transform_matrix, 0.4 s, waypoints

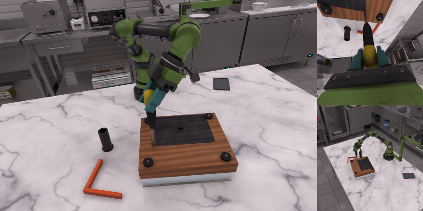R 495 -73 282, 11 -58 -81, 98 18 0, 39. Camera 941 -127 592, -80 16 -58, 23 97 -5
matrix: -0.144 0.984 0.108 0.495 0.792 0.180 -0.583 -0.073 -0.593 0.002 -0.805 0.282; gripper: 0.039

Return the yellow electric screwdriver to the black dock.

matrix: -0.079 0.995 0.065 0.469 0.797 0.102 -0.595 -0.096 -0.599 0.005 -0.801 0.301; gripper: 0.029
